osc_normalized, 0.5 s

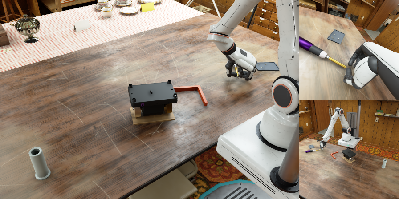R 456 -248 12, 15 -12 -98, -64 -77 0, 1, tips 24 50 154, 25 83 157, 9 62 105, -14 57 94, -30 55 85. Camera -271 785 766, 66 -46 -60, -58 -82 0

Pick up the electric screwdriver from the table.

[0.001, -0.001, 0.262, 0.000, 0.000, 0.000, 0.98, 0.000, 0.000, 0.000, 0.000, 0.000, 0.000, 0.000, 0.000, 0.000, 0.000, 0.000, 0.000, 0.000, 0.000, 0.000]
